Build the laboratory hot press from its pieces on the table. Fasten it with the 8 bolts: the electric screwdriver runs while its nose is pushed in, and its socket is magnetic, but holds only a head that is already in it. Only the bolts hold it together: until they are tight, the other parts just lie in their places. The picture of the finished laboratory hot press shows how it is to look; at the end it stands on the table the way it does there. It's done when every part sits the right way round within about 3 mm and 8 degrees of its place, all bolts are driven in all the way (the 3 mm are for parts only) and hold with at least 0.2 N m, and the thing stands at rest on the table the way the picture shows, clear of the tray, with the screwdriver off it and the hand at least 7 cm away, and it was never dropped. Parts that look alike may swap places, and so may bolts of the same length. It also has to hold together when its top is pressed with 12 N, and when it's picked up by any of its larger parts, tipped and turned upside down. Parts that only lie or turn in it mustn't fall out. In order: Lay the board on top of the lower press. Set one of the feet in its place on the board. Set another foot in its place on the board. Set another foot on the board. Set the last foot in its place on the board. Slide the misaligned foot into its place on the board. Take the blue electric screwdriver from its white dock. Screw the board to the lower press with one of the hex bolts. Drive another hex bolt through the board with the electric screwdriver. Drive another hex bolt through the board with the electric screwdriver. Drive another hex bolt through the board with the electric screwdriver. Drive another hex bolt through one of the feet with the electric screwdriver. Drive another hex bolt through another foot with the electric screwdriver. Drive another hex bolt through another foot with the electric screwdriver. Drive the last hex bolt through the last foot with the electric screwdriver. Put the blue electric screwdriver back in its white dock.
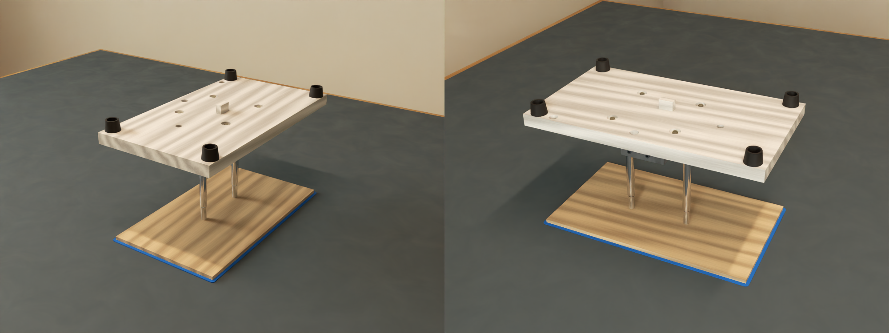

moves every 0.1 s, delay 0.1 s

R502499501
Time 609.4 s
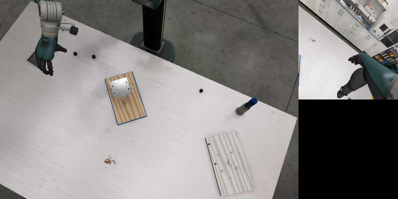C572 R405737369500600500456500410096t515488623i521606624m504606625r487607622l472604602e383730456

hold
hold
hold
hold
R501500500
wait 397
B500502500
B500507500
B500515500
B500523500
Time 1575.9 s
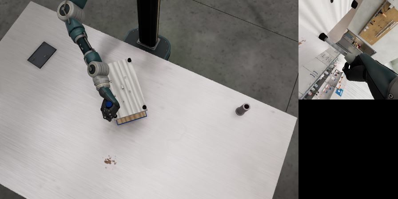C572 R454755309465509407593512466000t535564602i520538567m505537567r490533563l478532559e411745434

hold
hold
hold
hold
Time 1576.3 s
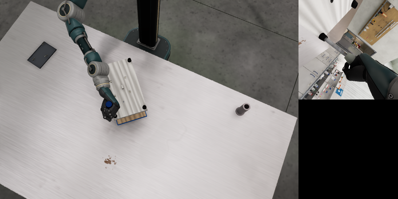C572 R454755309465509407593512466000t535564602i520538567m505537567r490533562l478532559e411745434

Rm501507493
Re501503501
hold
Rr500508492
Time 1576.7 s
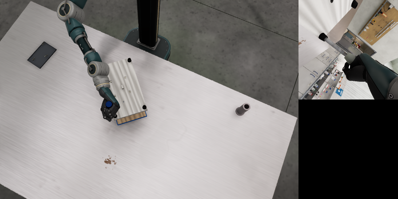C572 R454755309465509407593512466000t535564602i520538567m506537567r491533562l478532559e411745434

hold
hold
Rm500508493
hold
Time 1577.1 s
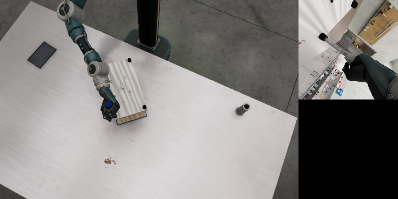C572 R454755309465509407593512466000t535564602i520538567m506537567r491533562l478532559e411745434

hold
hold
Rm499508493
hold
hold
Rr499508493
hold
hold
hold
Ri501506491m500508494
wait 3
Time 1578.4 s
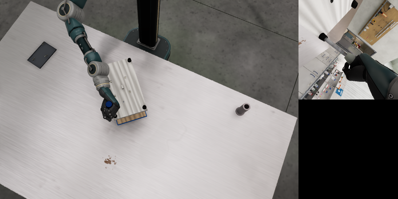C572 R454755309465509407593512466000t535564602i520538567m505537567r491533562l478532559e411745434

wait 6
Rm501507493
hold
hold
hold
hold
hold
Rm500508493
hold
Rm499508493
hold
hold
R500503501
R500500501
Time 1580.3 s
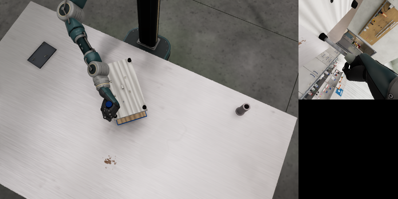C572 R454755309465510407593512466000t535564602i520538567m505537567r491533562l478532559e411745434

R501498501500500500500
R501496501i500506491e499495499
R501494501500500500500
R501492501
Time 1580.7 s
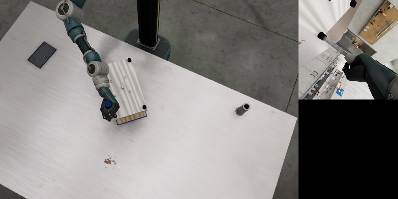C572 R454754309465510407593512466000t535564602i520538567m505537567r491533562l478532559e410743434

R501488501
R501486502
R501488502
R501488501
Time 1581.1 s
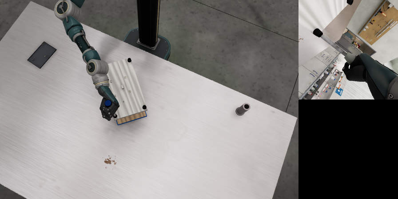C572 R454749309465510407593511466000t535564602i520538567m505537567r491533562l478532559e409740434

R501491501m500508494
R501497501
hold
R501499501
Rr499508493
Rl500510488
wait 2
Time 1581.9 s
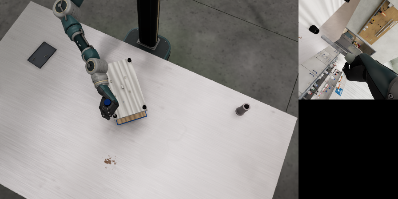C572 R454747309465510407593511466000t535564602i520538567m505537567r491533562l478532559e409739434

hold
hold
Rm500507493
hold
hold
Rl499510489
hold
hold
hold
Rl500510489
hold
hold
hold
hold
hold
hold
Rm500508494
hold
Rl500510490
hold
Rr499508492
hold
hold
hold
hold
hold
hold
hold
hold
hold
Rl499510489
Rm499507493
Rr499508493
hold
hold
hold
hold
Rm500508493
Ri501506491
hold
Rl500510489
hold
hold
hold
Rm500508493
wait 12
Ri500506491m500508494
hold
hold
hold
hold
hold
Rr500508492
hold
hold
hold
Rm500507493
hold
hold
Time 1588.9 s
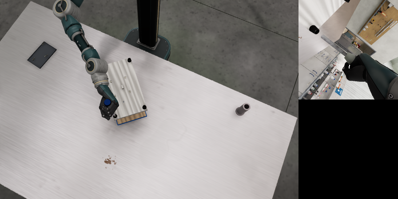C572 R454747309465510407593511466000t535564602i520538567m506537567r491533562l478532559e409739434

Rr499508493
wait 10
Rr499508493
hold
hold
hold
hold
Rl499510489
hold
R498498501501501500500
R490495499501503500500m499508494
R481494498502505500500
R471497498504507499500
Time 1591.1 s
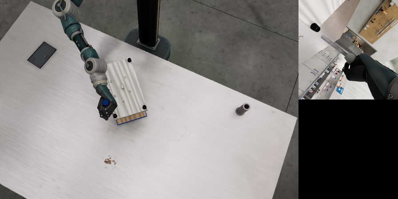C572 R450746308461511408592512463000t535564602i520538567m505537567r491533562l478532559e408737434

R463503498505508499500
R455509499506509499500
R450514501507511499500
R449516503508511499500l500510489
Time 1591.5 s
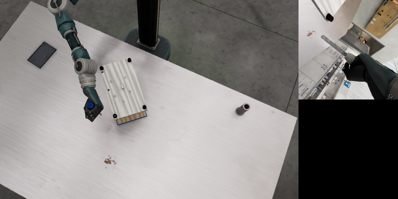C572 R431750308450518415586514452000t535564602i520538567m505537567r491533562l478532559e403735436

R449518506508510499500m500508493
R450517508508510498500
R450517511508510498500e487493507
R451516512509510498500
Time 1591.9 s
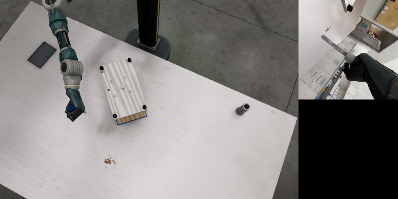C572 R409758311439528426579518442000t535564602i520538567m505537567r491533562l478532559e397733439

R452518513509509498500
R454521515509508497500
R455523518510508497500
R456523521510508496500
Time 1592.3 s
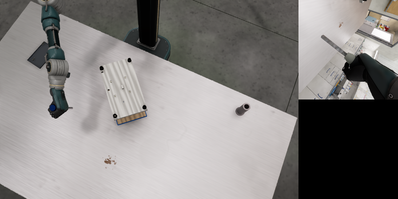C572 R388767318432539438572524435000t535564602i520538567m505537567r491533562l478532559e392731443

R456522524510507496500
R458522527510506495500m501508493e487499512
R458522529510506495500
R459524529510506495500
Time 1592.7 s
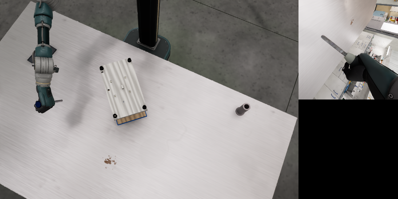C572 R369777329429551451568528432000t535564602i520538567m506537567r491533562l478532559e386731448

R462526530509505494500
R465527533509505493500
R466525536509504493500m499507493
R467523538509504492500r498508492
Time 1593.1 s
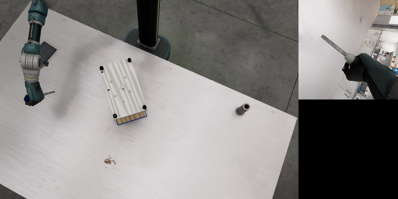C572 R353789342432563463566531431000t535564602i520538567m506537567r491533562l478532559e381735455

R468522540508503491500e490507516
R470522540508502491500
R471523542507502491500
R474523544506502490500r499508493
